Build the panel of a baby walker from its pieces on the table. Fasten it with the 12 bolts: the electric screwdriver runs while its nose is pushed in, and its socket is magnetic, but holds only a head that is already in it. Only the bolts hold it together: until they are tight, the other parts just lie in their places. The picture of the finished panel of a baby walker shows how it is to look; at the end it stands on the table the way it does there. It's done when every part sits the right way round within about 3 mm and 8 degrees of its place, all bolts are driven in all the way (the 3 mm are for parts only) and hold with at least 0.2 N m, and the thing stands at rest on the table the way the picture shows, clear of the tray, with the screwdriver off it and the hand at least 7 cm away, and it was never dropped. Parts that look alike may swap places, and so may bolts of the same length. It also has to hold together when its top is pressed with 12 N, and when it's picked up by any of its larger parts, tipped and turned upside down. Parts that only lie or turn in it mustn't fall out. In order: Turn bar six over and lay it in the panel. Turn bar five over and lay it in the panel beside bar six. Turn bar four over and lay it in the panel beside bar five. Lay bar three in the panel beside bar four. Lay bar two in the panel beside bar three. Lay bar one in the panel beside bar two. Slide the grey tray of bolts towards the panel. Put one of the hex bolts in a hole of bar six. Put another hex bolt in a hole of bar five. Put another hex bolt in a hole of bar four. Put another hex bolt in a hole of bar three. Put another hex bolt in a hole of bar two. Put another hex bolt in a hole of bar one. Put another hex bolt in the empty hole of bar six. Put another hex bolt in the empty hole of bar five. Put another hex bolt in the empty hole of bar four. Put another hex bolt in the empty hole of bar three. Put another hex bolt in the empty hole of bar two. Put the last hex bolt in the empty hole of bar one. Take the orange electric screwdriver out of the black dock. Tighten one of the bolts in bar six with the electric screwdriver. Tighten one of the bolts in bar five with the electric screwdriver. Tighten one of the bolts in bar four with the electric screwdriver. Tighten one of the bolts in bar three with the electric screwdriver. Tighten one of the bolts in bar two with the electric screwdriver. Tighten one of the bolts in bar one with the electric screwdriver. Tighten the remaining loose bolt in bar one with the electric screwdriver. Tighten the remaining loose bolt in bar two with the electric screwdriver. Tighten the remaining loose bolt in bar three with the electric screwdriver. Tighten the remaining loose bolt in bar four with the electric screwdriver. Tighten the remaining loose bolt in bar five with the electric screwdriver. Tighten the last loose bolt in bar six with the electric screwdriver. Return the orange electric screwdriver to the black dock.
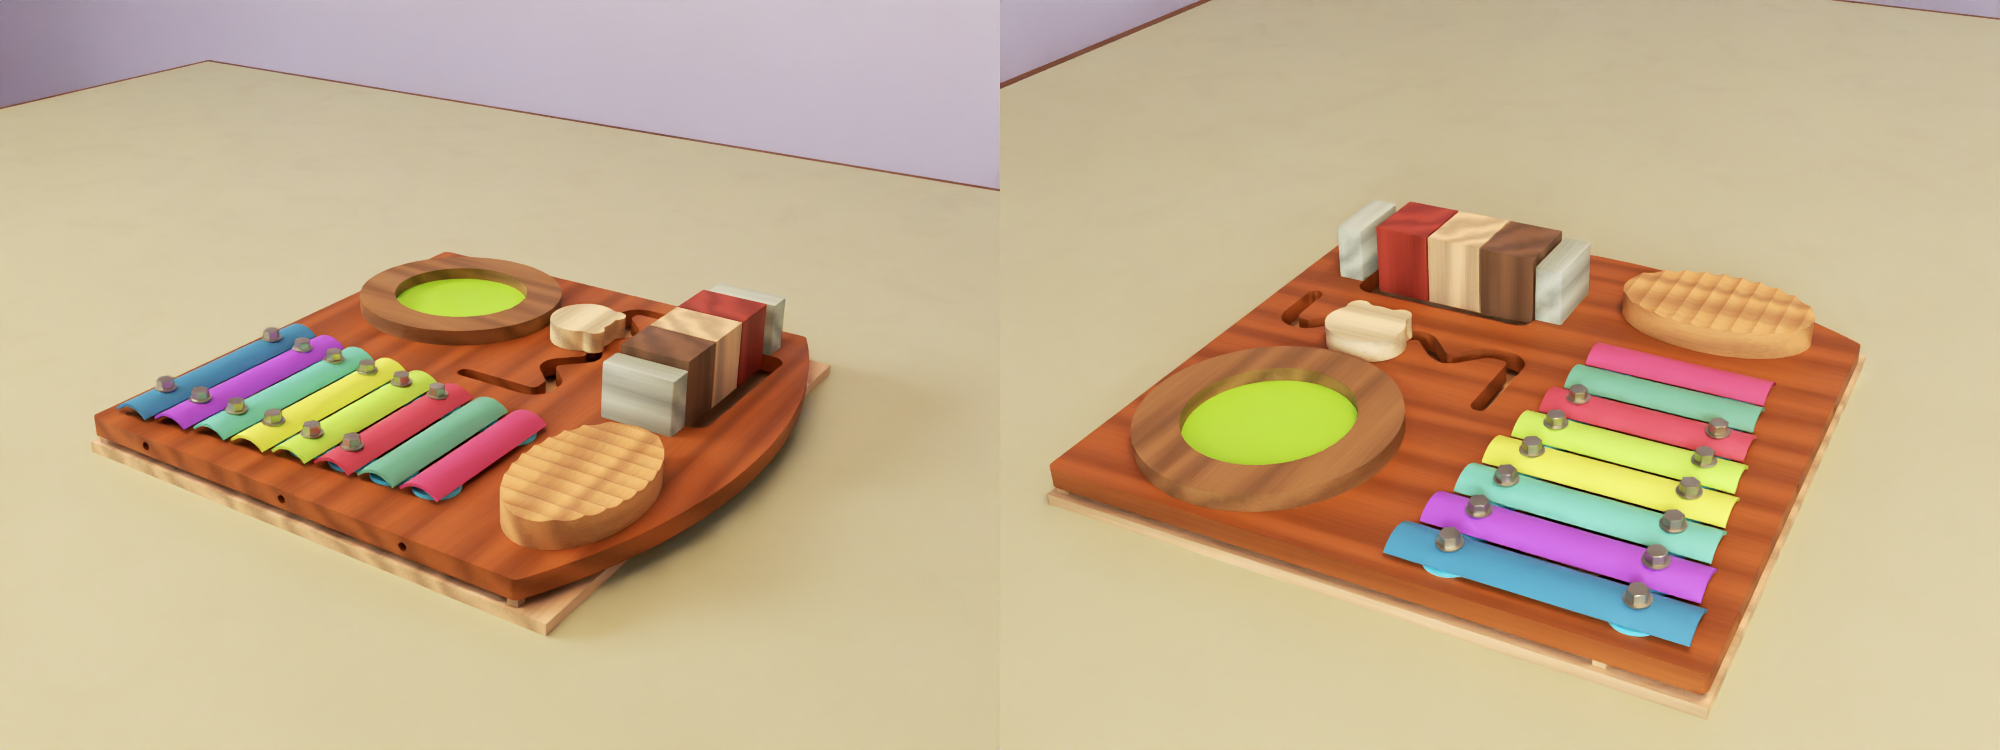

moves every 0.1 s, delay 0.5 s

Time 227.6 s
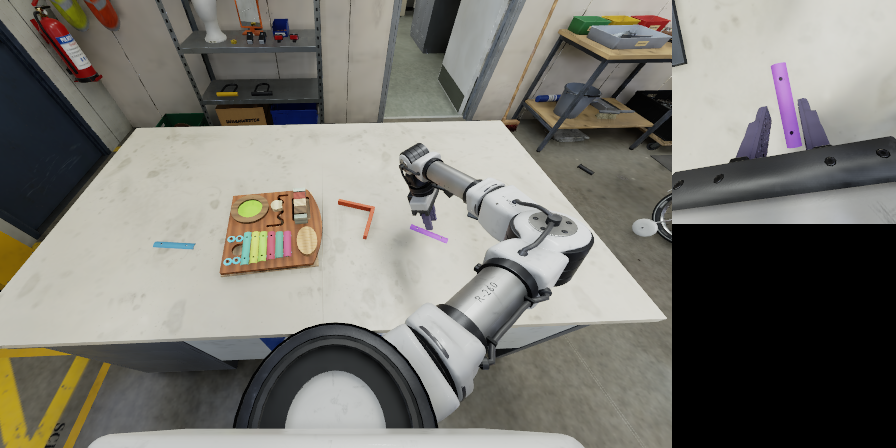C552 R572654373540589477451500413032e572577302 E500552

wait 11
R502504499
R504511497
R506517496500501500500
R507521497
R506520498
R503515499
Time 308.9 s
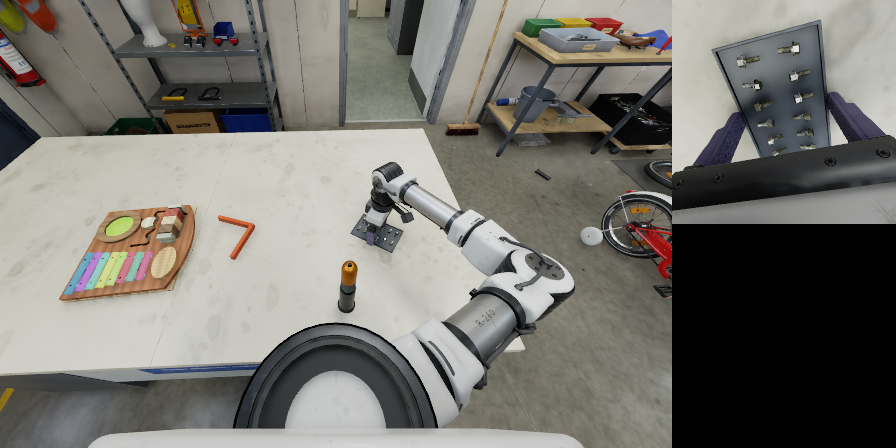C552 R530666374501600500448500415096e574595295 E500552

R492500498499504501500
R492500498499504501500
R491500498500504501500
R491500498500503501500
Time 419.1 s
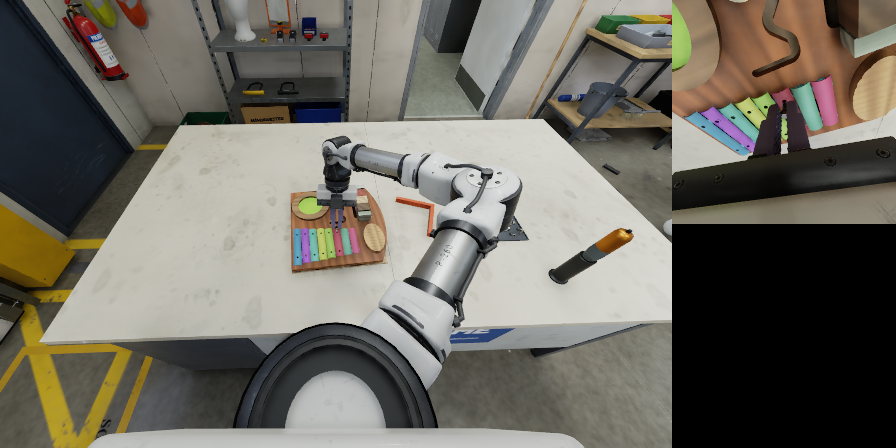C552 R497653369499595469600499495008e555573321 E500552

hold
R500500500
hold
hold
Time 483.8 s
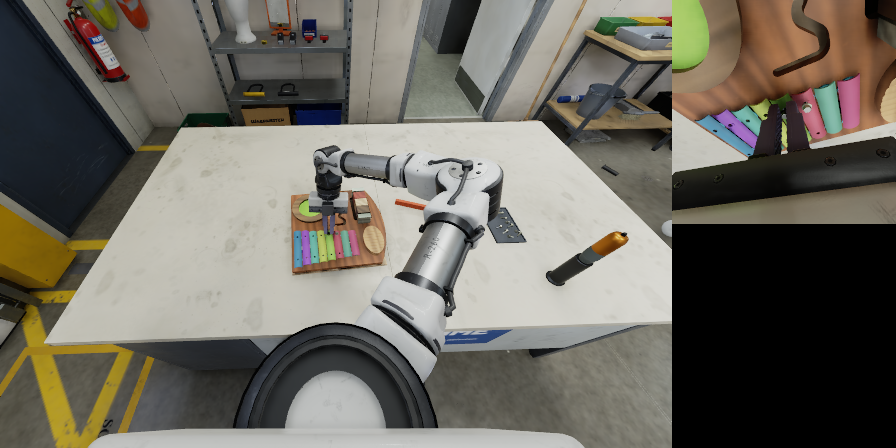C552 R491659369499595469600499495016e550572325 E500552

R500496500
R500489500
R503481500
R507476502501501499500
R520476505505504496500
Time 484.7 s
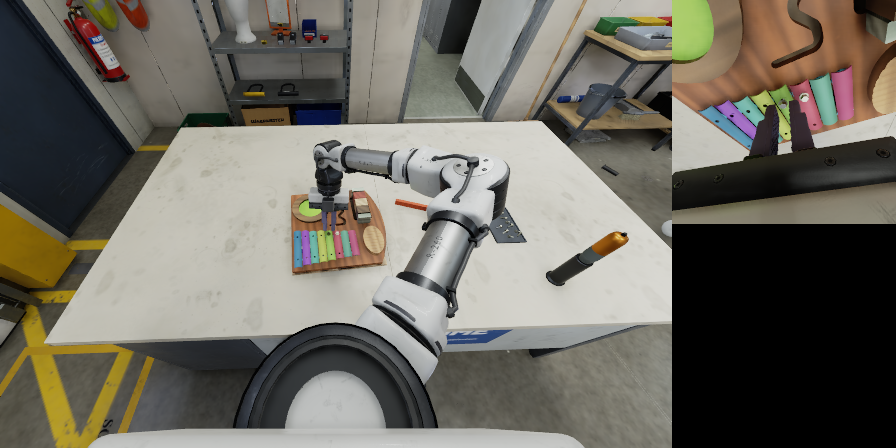C552 R493652369499595470600499494014e551567323 E500552

R550488510512510490500
R549490510512510491500
R548492510513510491500
R547494510512511491500e515499480
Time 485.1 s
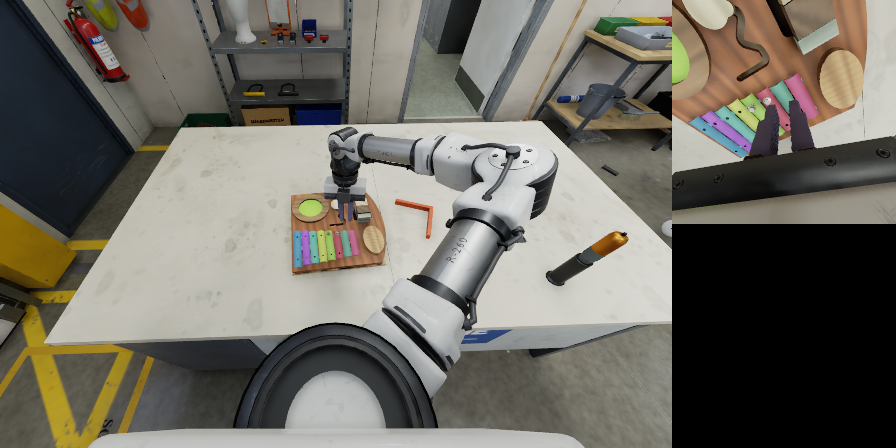C552 R510644372506598484597490480014e559557314 E500552

R548496510512511491500e516506481
R549498510512511491500
R548498510513510490500
R548498509513510490500
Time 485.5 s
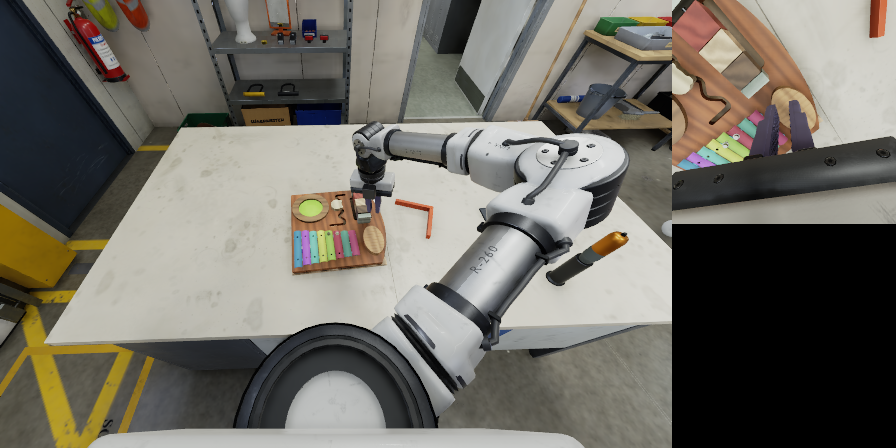C552 R530640376518598500591483463014e564549305 E500552

R548500508512510491500
R547501508512511491500
R545501508513511491500
R546504508513510491500
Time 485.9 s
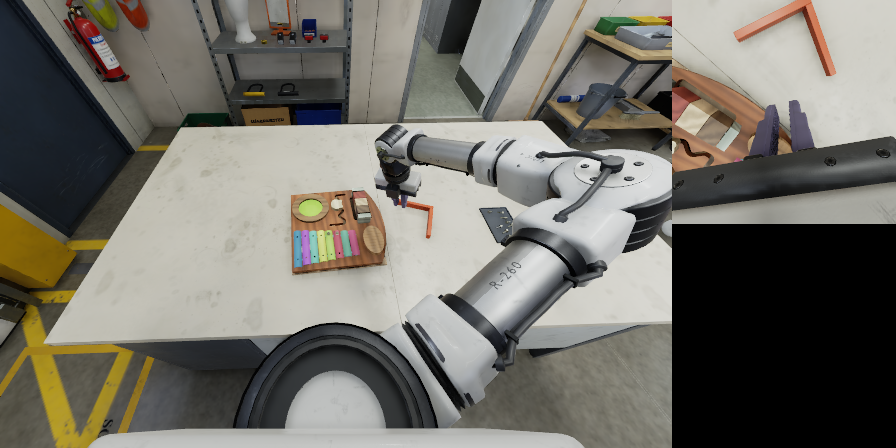C552 R550638380532594513582479446014e570549298 E500552

R549508508512510491500
R550512507512511490500
R550511507513511490500
R549512507513510491500
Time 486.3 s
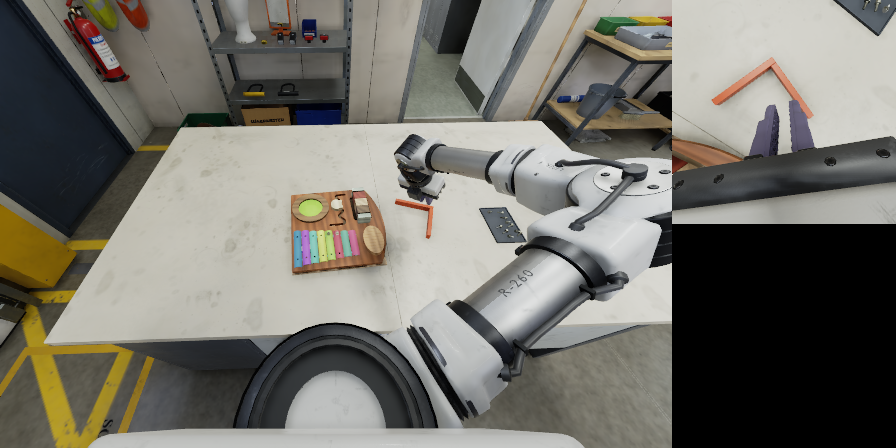C552 R570638384547585523569481431014e572550294 E500552

R549514507512510491500
R548517507512510490500
R546519508513510490500
R541522507511509492500
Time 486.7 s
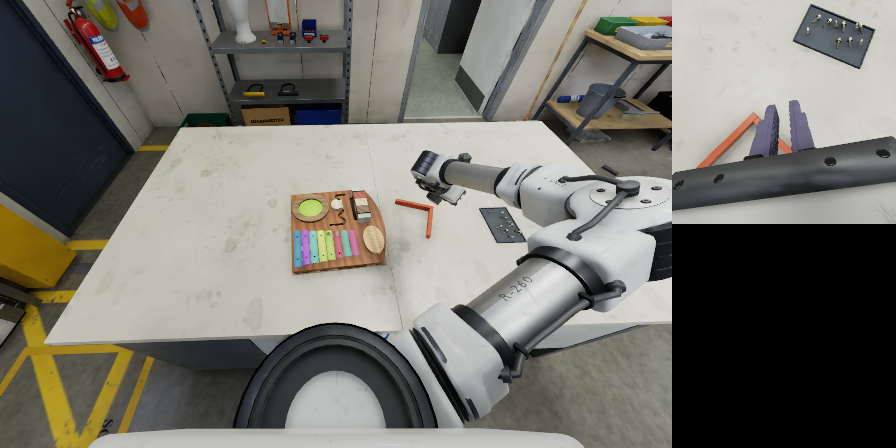C552 R591642387561574529555486418014e574556293 E500552

R533524506507506495500
R523522504504503497500
R513517502
R506510500e497506504
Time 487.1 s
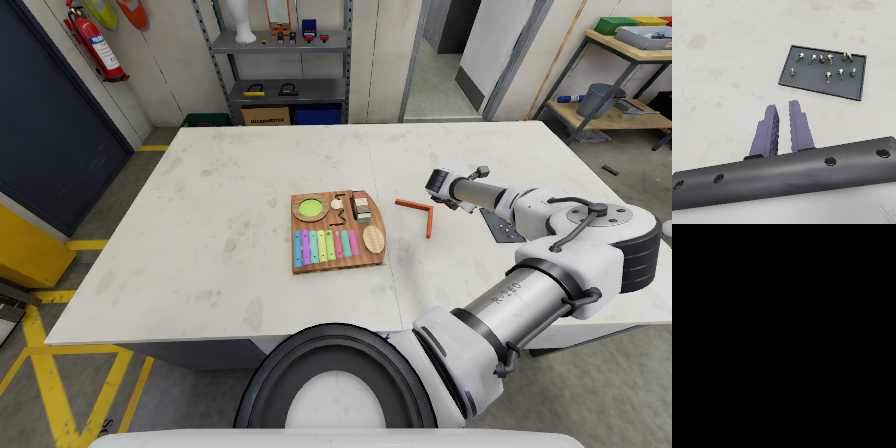C552 R611649390575559530541495409014e576567295 E500552

R502504500
R500501500
hold
hold
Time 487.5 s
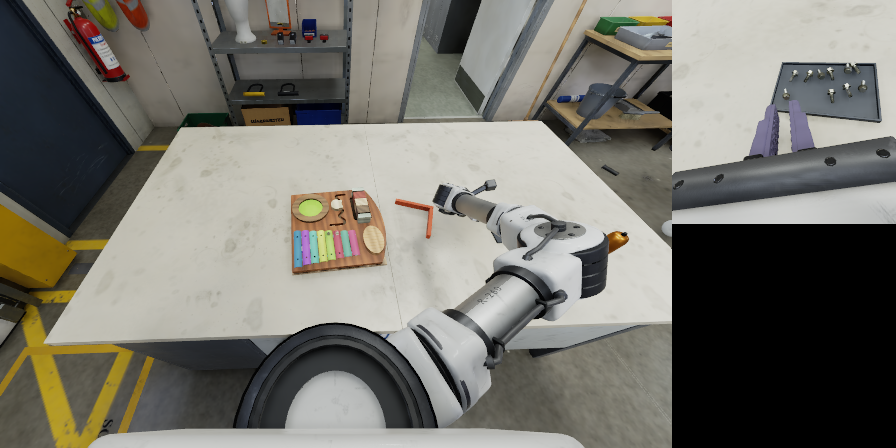C552 R622658391579553530536499407014e575578297 E500552

hold
hold
hold
hold
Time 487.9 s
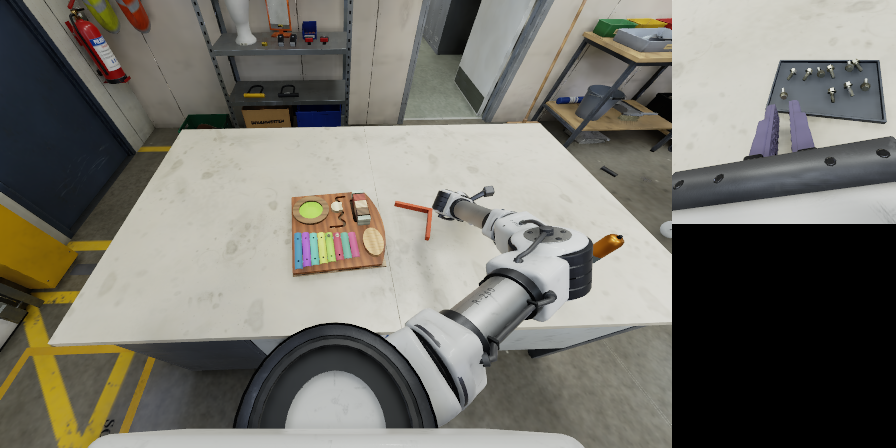C552 R622661391579553530536499407014e574581298 E500552

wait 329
R503501501
R508504504
R513507506
R516508506
R516508505
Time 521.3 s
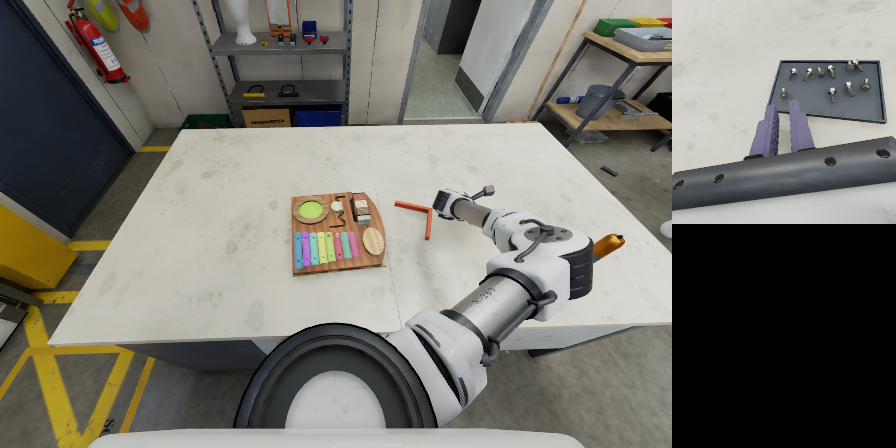C552 R622661391579553530536499407014e574581298 E500552

R512507504
R507507503
R504504502
R502502501
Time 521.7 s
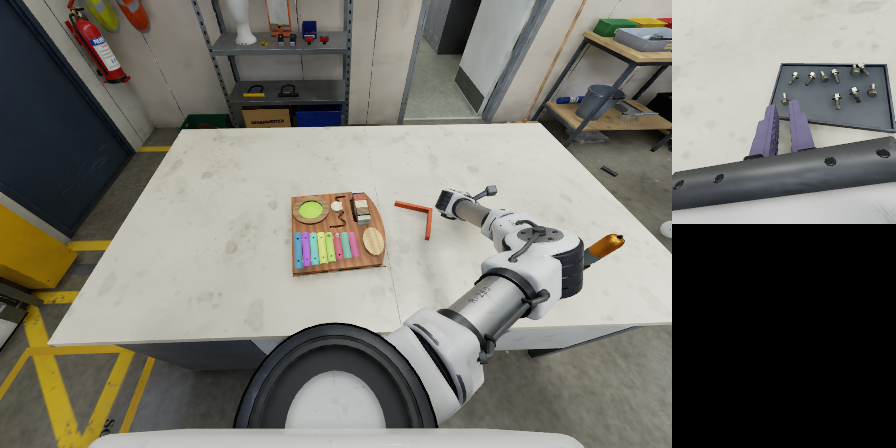C552 R627664393579553530536499407014e573584300 E500552

hold
hold
R500500499500500500497
hold
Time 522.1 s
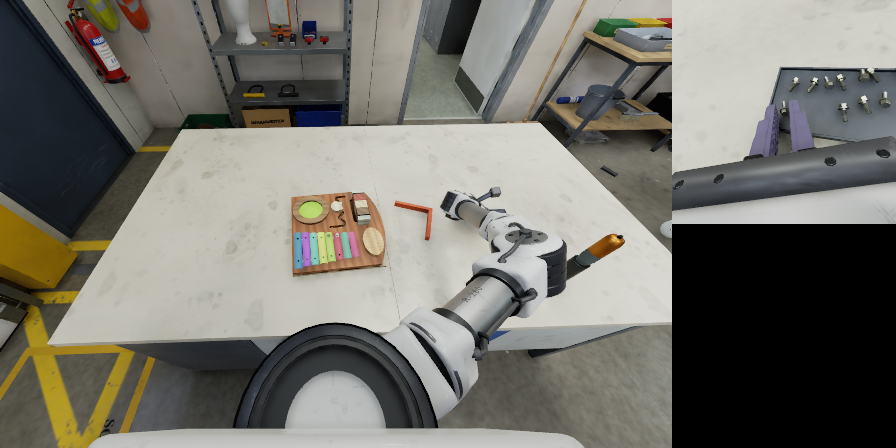C552 R631666395579553530536499407014e572587301 E500552

hold
R501500501
R502500501
R502500501
R502500501
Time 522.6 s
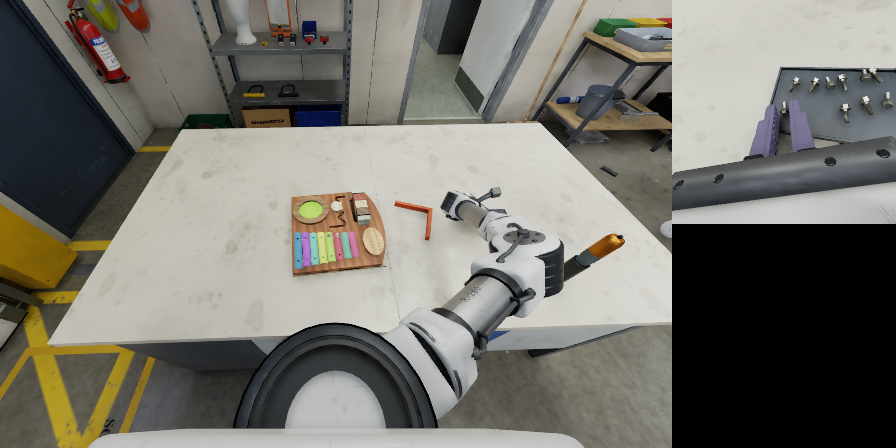C552 R631666395579553530536499407012e572587301 E500552

hold
hold
R500500500500500500497
hold
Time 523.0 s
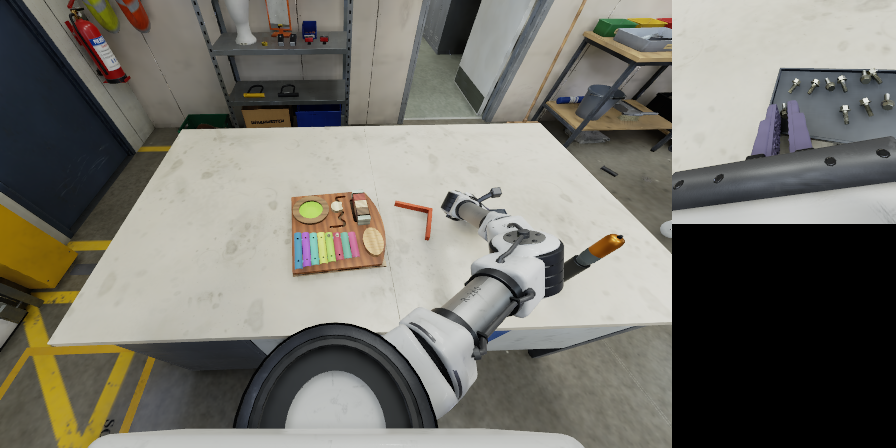C552 R632666395579553530536499407011e571588301 E500552

hold
hold
hold
hold
R500500500500500500497
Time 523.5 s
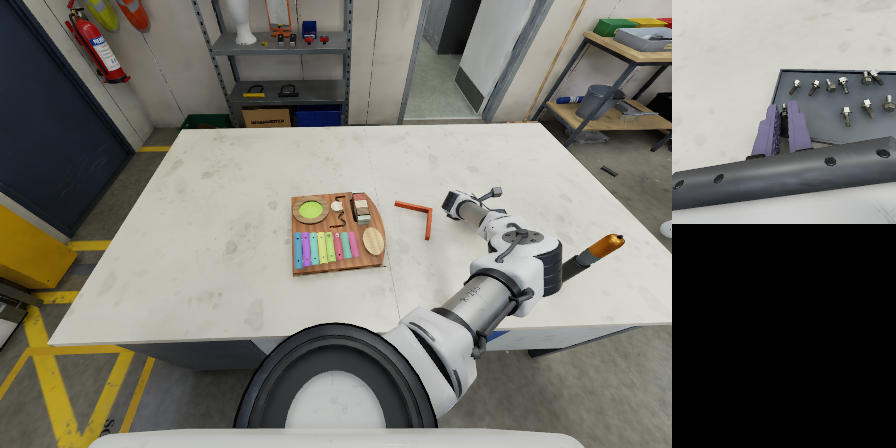C552 R632666395579553530536499407011e571588302 E500552

hold
hold
hold
hold
hold
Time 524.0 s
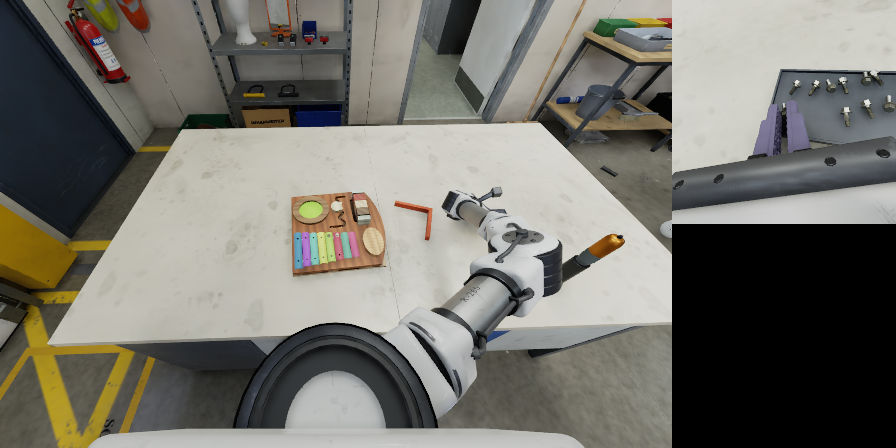C552 R632666395579553530536499407008e571588302 E500552

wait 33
R500495500
R500488501
R498480501
R495475500499499501500
R481479497496496503500
R463489494491493506500e506472491
R451497493488490508500
R447498493488489509500
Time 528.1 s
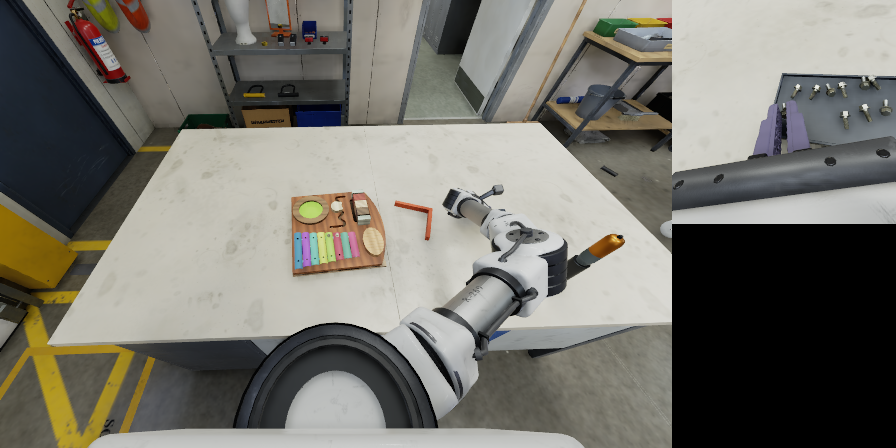C552 R632662395579553530536499407008e572585301 E500552

R446500491487490509500e501478496
R444498492487490509500
R442499491487489510500
R443499490487489510500
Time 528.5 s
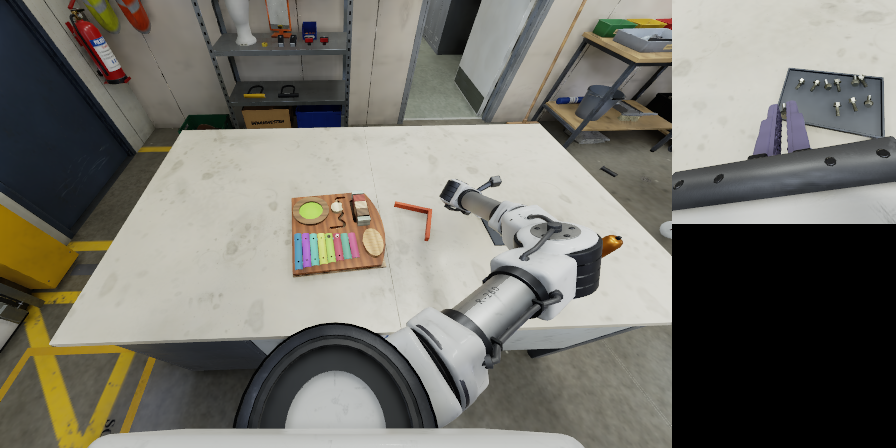C552 R618658394572562531545493411008e575576297 E500552

R444499490487490509500e494485505
R442499492487490509500
R441499491487489510500
R443498488487489510500
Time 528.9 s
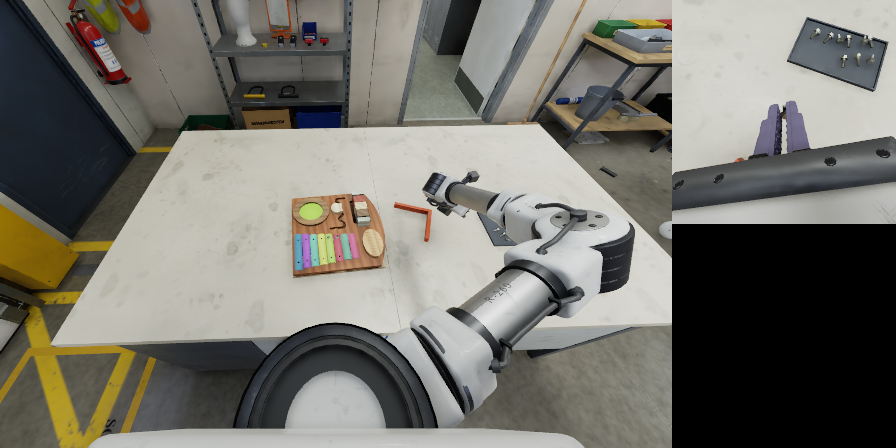C552 R595657390559576529559484421007e575568296 E500552

R443498488487490510500
R443498490487490509500
R443498491487489509500
R442496490488489510500
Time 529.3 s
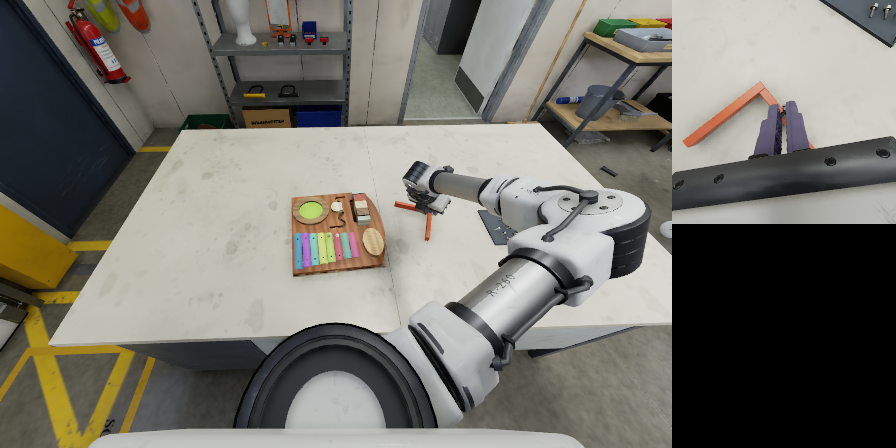C552 R569655385542588521574480436007e573561298 E500552

R442496490488490510500
R442498490487490509500
R442499489487490509500
R442498488487489509500
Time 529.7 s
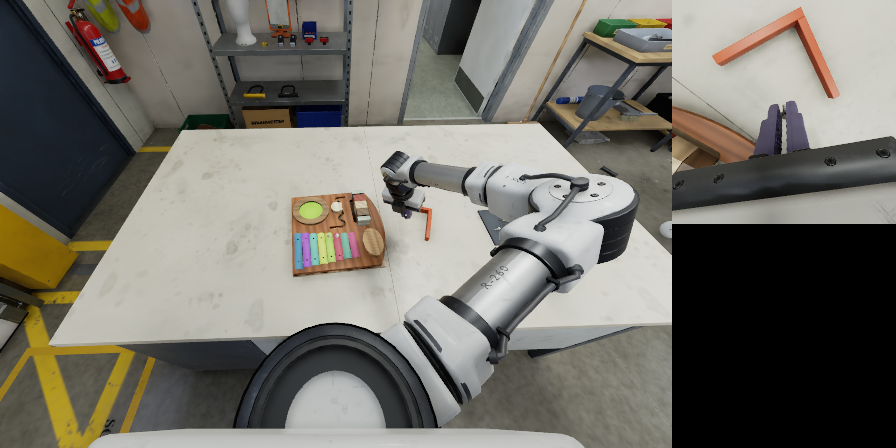C552 R548654381530595511584479450007e569560303 E500552

R443497488488489509500
R444496488488490509500
R445496488487490509500
R446496489487490509500
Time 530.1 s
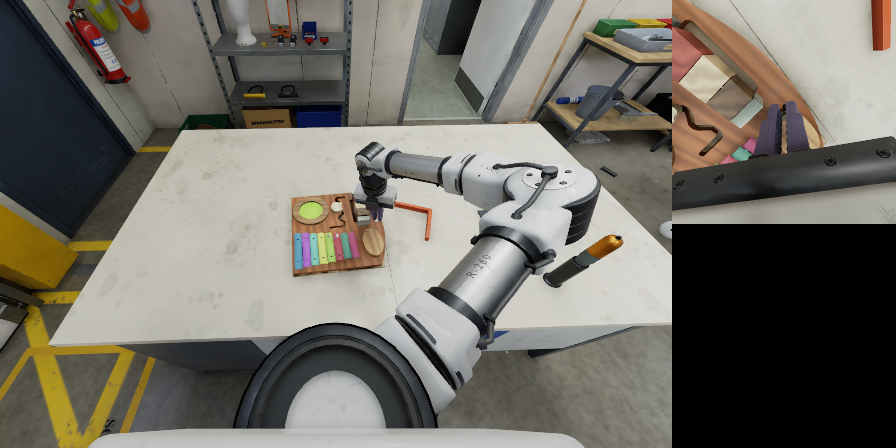C552 R524653377516599497593483466007e564562310 E500552

R454503490489491508500
R466511492492493506500
R481516495496496504500
R492516497
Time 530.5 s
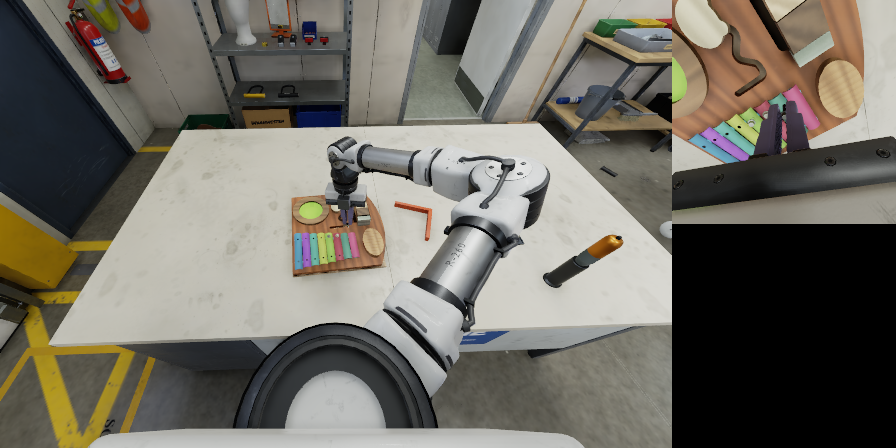C552 R498651371504598478599493486007e556566320 E500552

R499511500
R500505500
hold
hold
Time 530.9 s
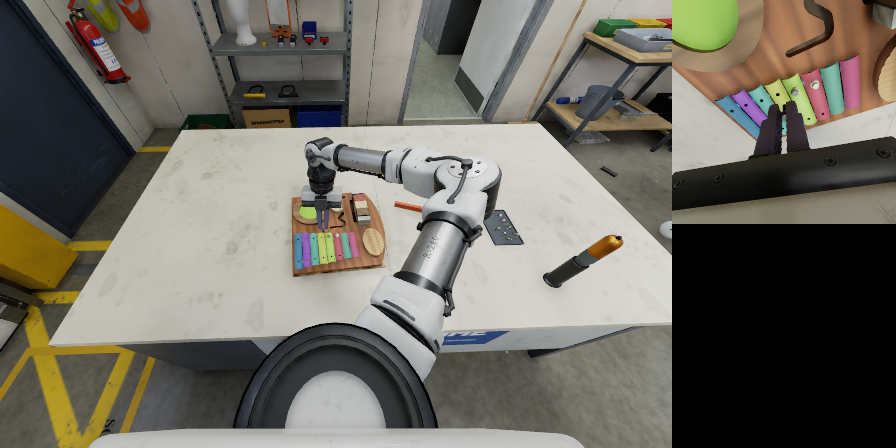C552 R486655368499595469600499495007e548573326 E500552

hold
hold
hold
hold
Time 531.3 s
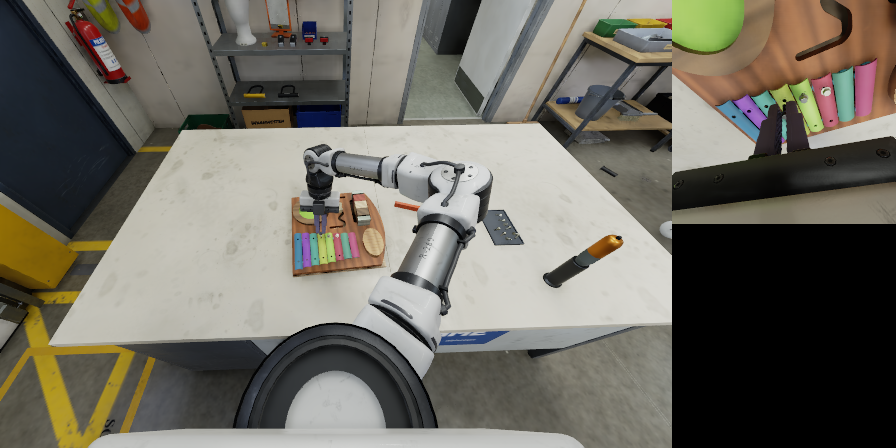C552 R485658368499595469600499495007e548574326 E500552

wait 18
R500501500
R500503500
R500505500
R500505500
R500504500
hold
R500501499
R500502499
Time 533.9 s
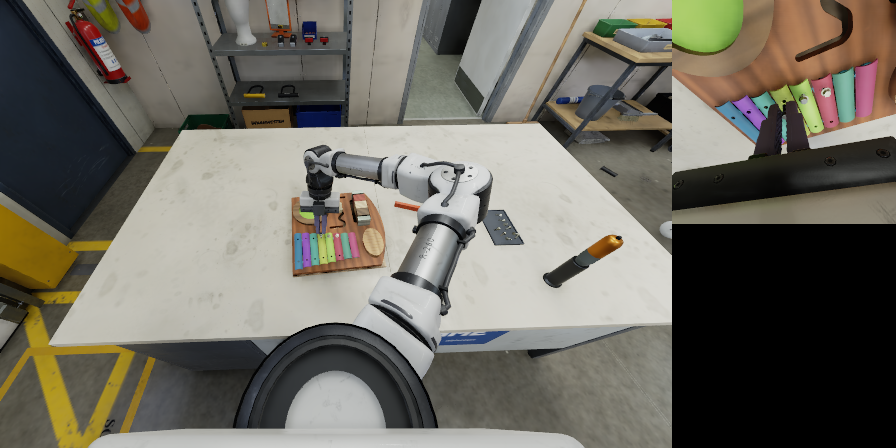C552 R485659368499595469600499494007e548575326 E500552

hold
R500502500
hold
R500502500
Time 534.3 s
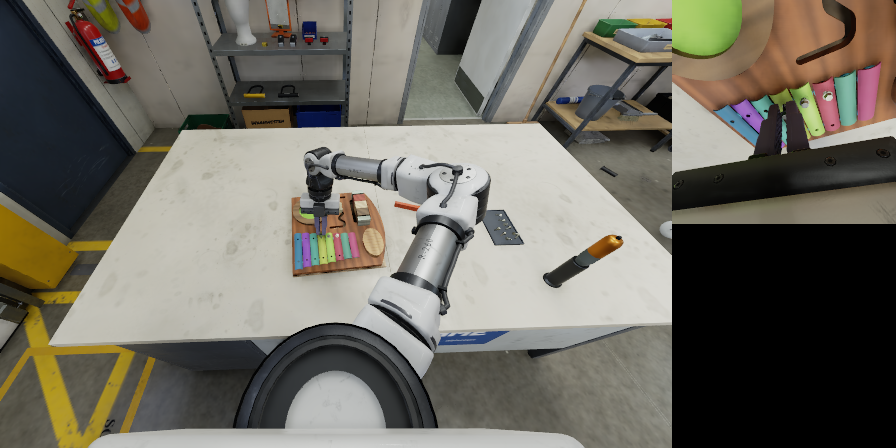C552 R485660368499595470600499495007e548576326 E500552

R500502500
R500502500499500500500
R499502500
R500503500
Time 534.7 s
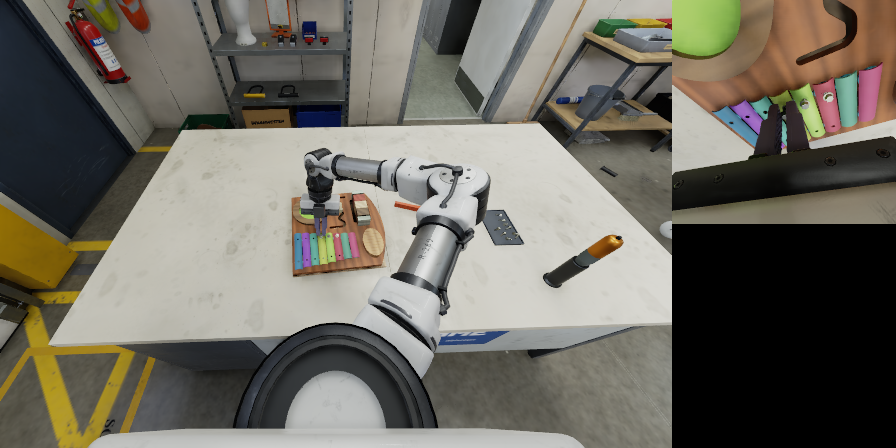C552 R485661368499595469600499495007e548576326 E500552

hold
R501503501
R500504501
R500500500
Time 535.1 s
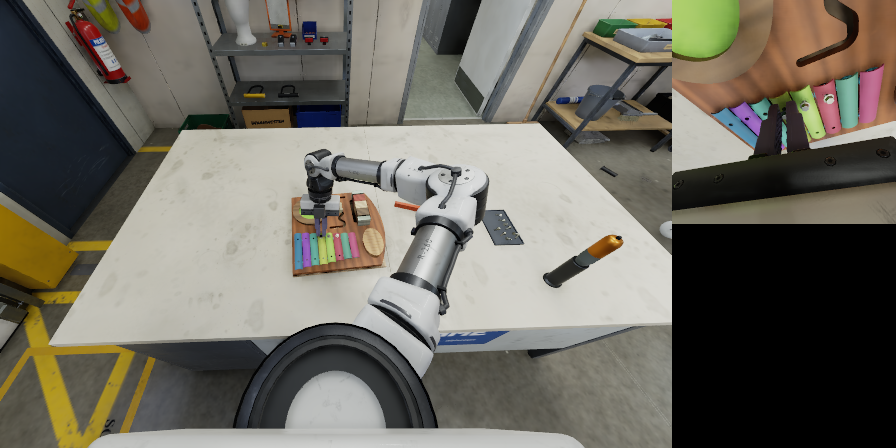C552 R485662368499595469600499495007e547577327 E500552

hold
hold
hold
hold
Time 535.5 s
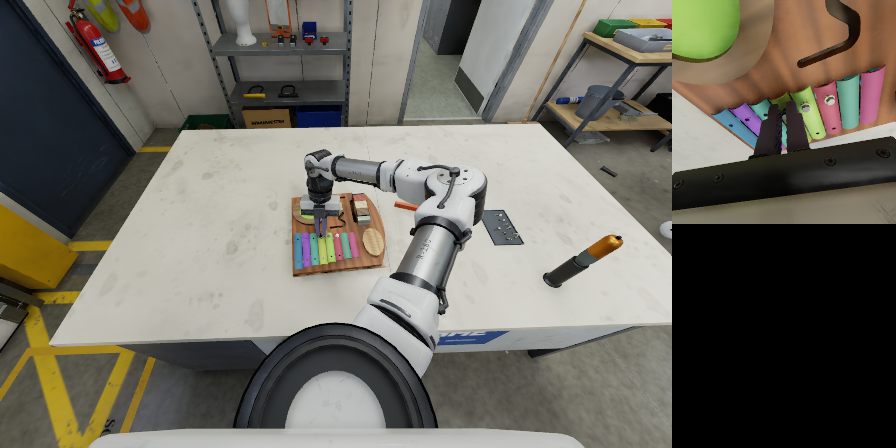C552 R485662369499595469600499494007e547577327 E500552

hold
hold
hold
hold
hold
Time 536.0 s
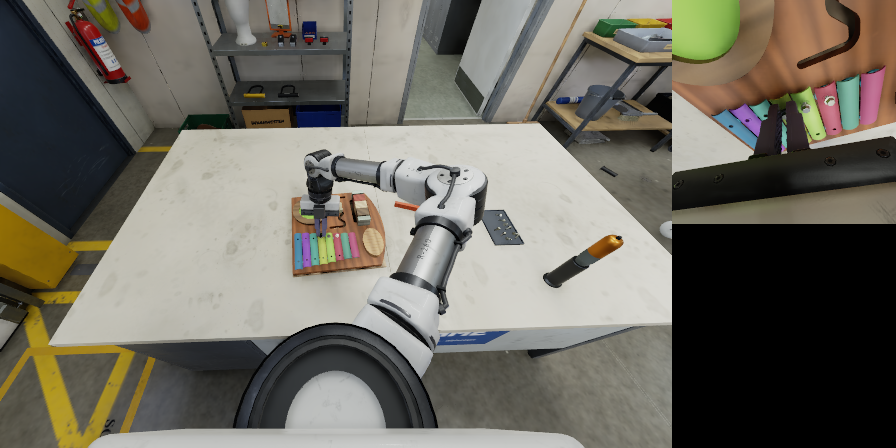C552 R485662368499595469600499495007e547577327 E500552

hold
hold
hold
hold
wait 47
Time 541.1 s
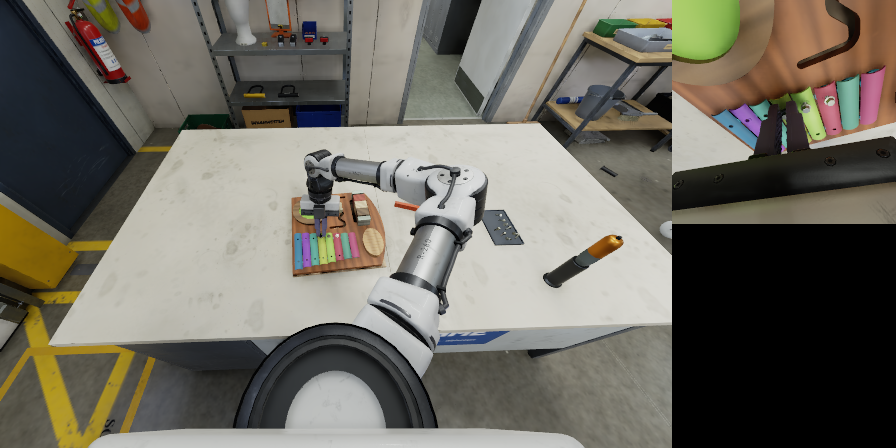C552 R485662368499595469600499495007e547577327 E500552

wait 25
R500500499500500500506
hold
hold
hold
hold
hold
R501497500
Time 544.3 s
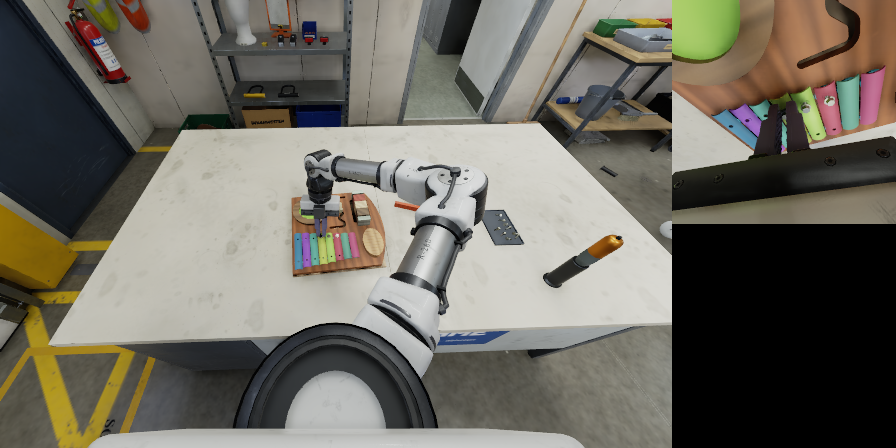C552 R485662368499595469600499495007e547577327 E500552

R501491501
R502485501
R505479501501501499500
R517479501504503497500
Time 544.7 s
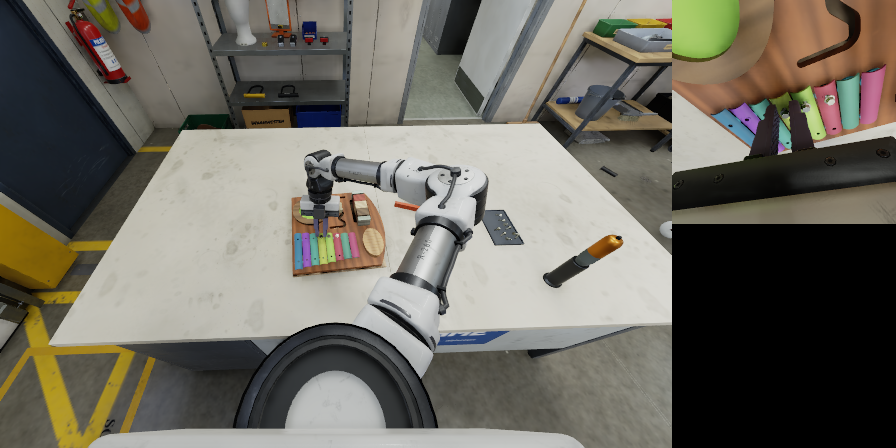C552 R485662368499595469600499495013e547577327 E500552

R535485502508507494500
R550491504511509492500
R554493504512510492500
R554493504512510492500
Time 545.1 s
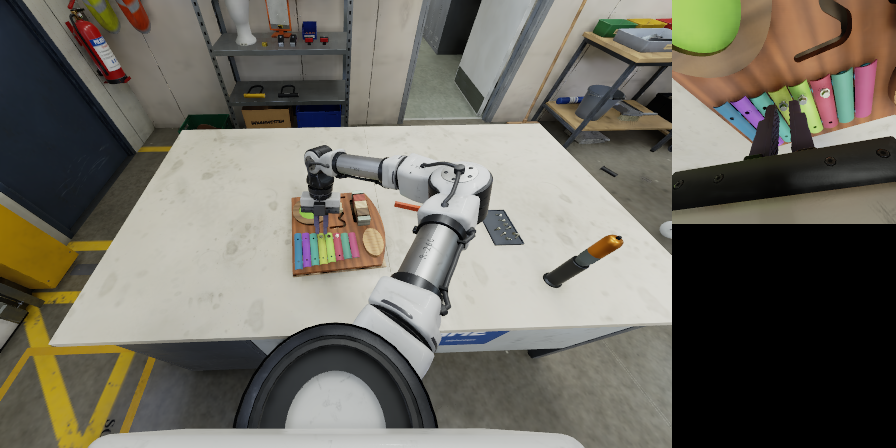C552 R486656368499595470600499494013e549573326 E500552

R553494503512511491500
R552496504512511491500
R553498505512510491500
R555499505512510491500
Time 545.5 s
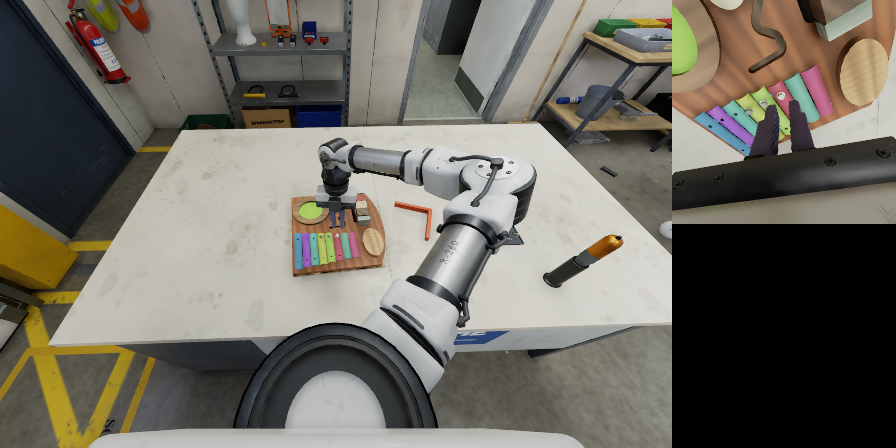C552 R504651370506598483598491482013e559564316 E500552

R556500506512510491500
R556500507513511491500
R556500507513511491500
R557500507512510491500
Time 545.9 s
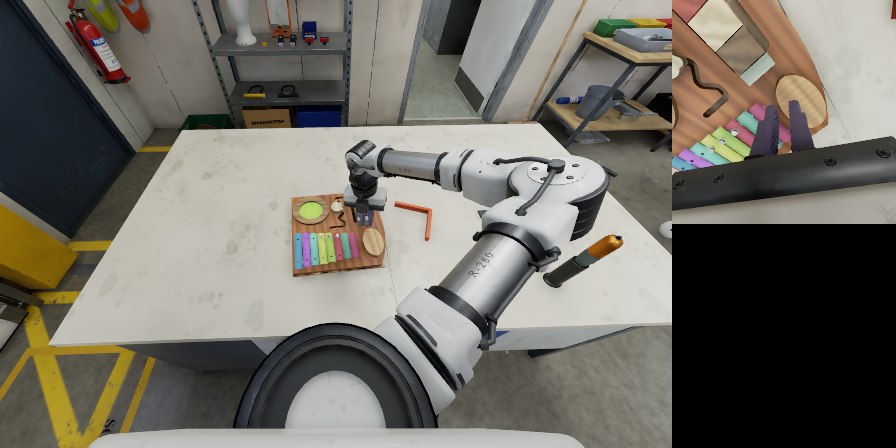C552 R526650371517599499592483465013e567557305 E500552

R556500507512510491500
R556501505513511490500
R557501504513511490500
R558501504513510491500
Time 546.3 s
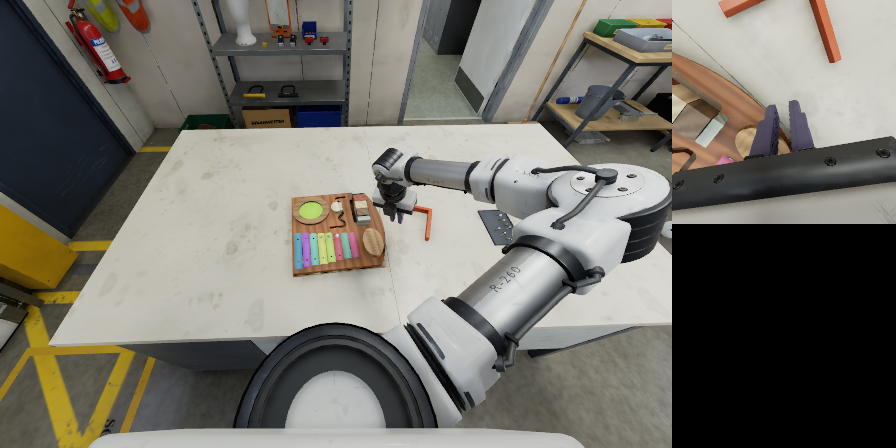C552 R550650374530594513583480448013e572553296 E500552

R556503504513510491500
R554505504512510491500
R552506505512510491500
R554506504513510491500
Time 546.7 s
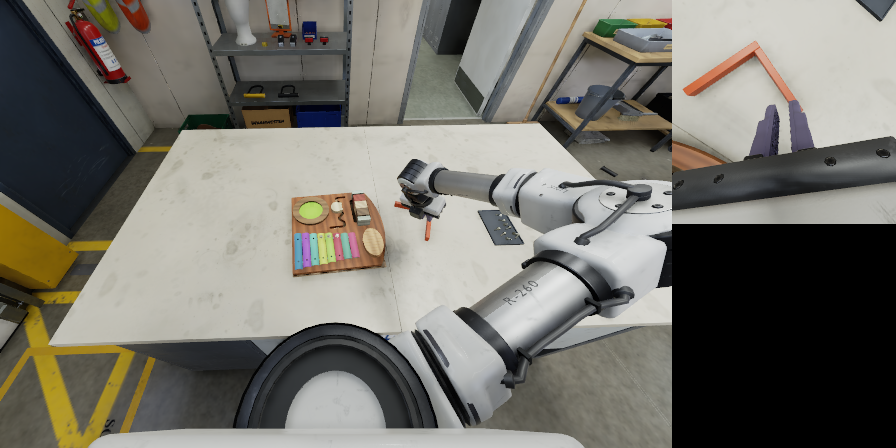C552 R574650376546586523571480432013e576554290 E500552

R554506502513510491500
R554506501512511491500
R553506501512511491500e503523500
R548509502511509492500
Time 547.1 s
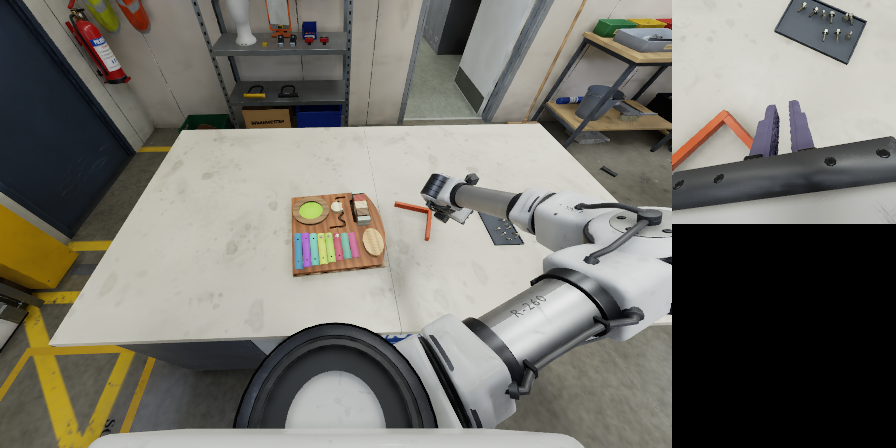C552 R597651378560575529558485420013e579560286 E500552

R540515503509506493500
R529520503505504496500
R517518503503502498500
R507512502
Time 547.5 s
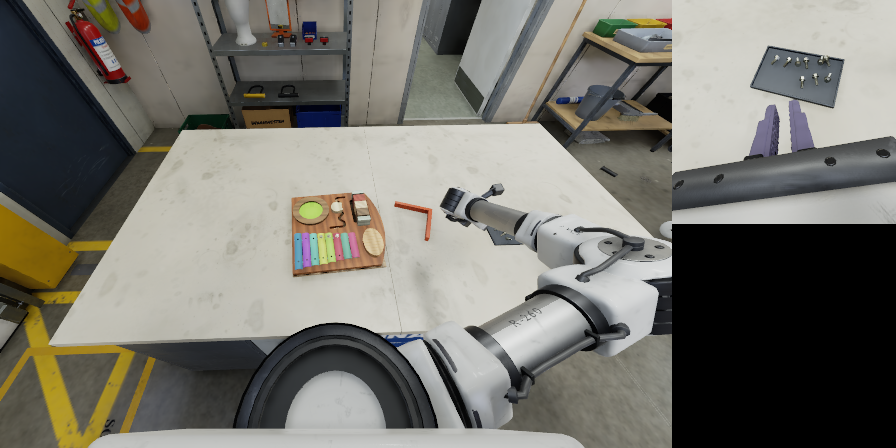C552 R619655378573561531543494410013e581570284 E500552

R502506501
hold
hold
hold
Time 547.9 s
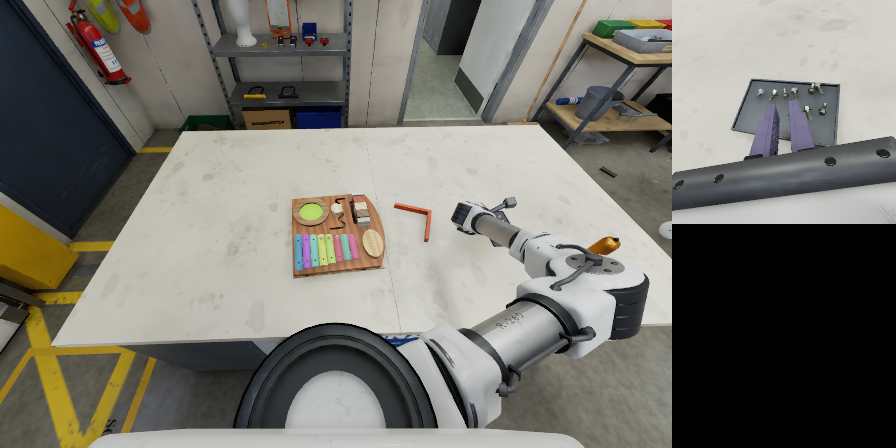C552 R633662379579553531537500407013e580581286 E500552

hold
hold
hold
hold
hold
